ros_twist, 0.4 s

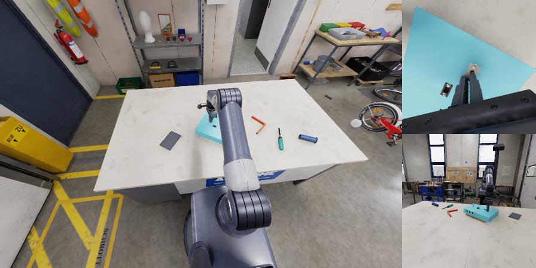R 685 2 82, -1 0 -100, 98 20 -1, 6. Base. Head -6 54. Camera 15 146 843, 58 -6 -81, -10 -99 0

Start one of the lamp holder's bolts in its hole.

twist: {linear: {x: -0.001, y: 0.000, z: 0.000}, angular: {x: -0.02, y: -0.01, z: -1.53}}
gripper: {position: 0.010}
cmd_vel: {linear: {x: 0.000, y: 0.000}, angular: {z: 0.000}}
head: {pan: 0.00, tilt: 0.00}
